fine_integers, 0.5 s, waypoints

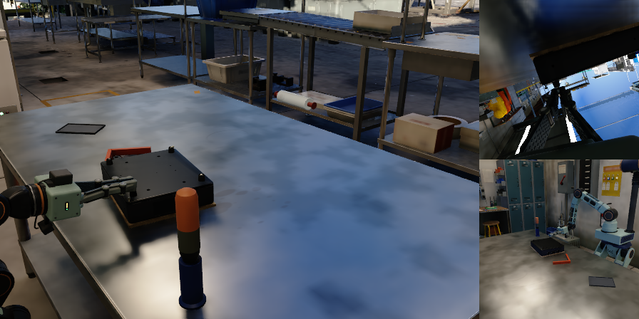R 419 -371 95, 98 9 -15, -8 99 8, 6. Base. Camera 83 -1257 532, 55 74 -38, 80 -59 -1
41927,-37134,9486,-97,17252,1214,593,0,0,0

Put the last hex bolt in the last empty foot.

41762,-36991,9480,-97,17251,1214,0,0,1,0
